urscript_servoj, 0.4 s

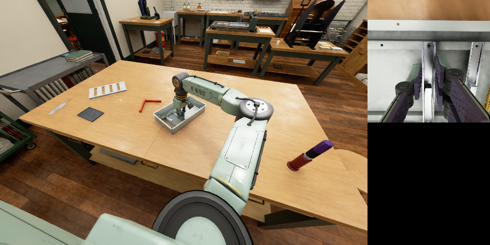R joints 23 96 -95 86 96 -85 1, 765 201 794, 0 1 -100, -88 47 0, 15. Torso joints 610. Base. Head 17 47. Camera 232 23 1339, 65 20 -73, 29 -96 0
servoj([0.3932, 1.6720, -1.6521, 1.5030, 1.6802, -1.4911, 0.0212])
rq_move(222)
set_torso([0.610])
set_base([0.000, 0.000, 0.0000])
set_head([0.2982, 0.8219])

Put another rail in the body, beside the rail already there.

servoj([0.3910, 1.6654, -1.6561, 1.5032, 1.6738, -1.4865, 0.0323])
rq_move(239)
set_base([0.000, 0.000, 0.0001])
